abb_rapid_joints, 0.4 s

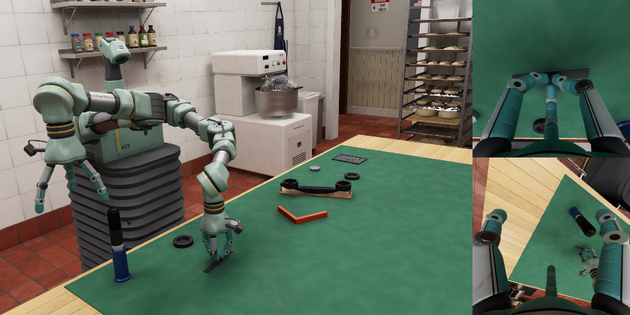R joints 104 -14 76 102 25 131 -50, 416 -424 300, 0 0 -100, 0 100 0, 142, tips 0 -82 147, 71 41 147, -71 41 147. L joints 83 -8 -102 53 -117 92 -25, 557 -84 18, 0 0 -100, 52 -86 0, 6, tips 0 9 147, 11 -7 146, -9 -5 146. Torso joints 305. Base. Camera 1329 -884 671, -62 73 -30, 77 63 -5
T_ROB_R: MoveAbsJ [103.8,-14.3,75.6,102.3,25.0,131.2,-49.5], vmax, fine, tool0;
T_ROB_R: g_MoveTo 142.1;
T_ROB_R: Set_thumb [0.0,-81.8,146.7];
T_ROB_R: Set_index [70.7,40.7,146.7];
T_ROB_R: Set_middle [-70.7,40.7,146.7];
T_ROB_L: MoveAbsJ [82.9,-7.6,-101.9,52.8,-116.6,91.9,-25.2], vmax, fine, tool0;
T_ROB_L: g_MoveTo 5.6;
T_ROB_L: Set_thumb [0.0,9.2,146.7];
T_ROB_L: Set_index [10.7,-6.6,146.3];
T_ROB_L: Set_middle [-9.3,-5.1,146.2];
Set_torso [305.0];
Set_base [0.0,0.0,0.0];

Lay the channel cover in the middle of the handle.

T_ROB_L: MoveAbsJ [87.3,-6.0,-101.1,56.3,-115.1,95.2,-24.8], vmax, fine, tool0;
T_ROB_L: g_MoveTo 0.0;
T_ROB_L: Set_thumb [1.0,2.1,142.6];
T_ROB_L: Set_index [0.8,0.9,140.4];
T_ROB_L: Set_middle [-2.2,-0.3,142.1];
Set_base [0.0,0.1,0.0];
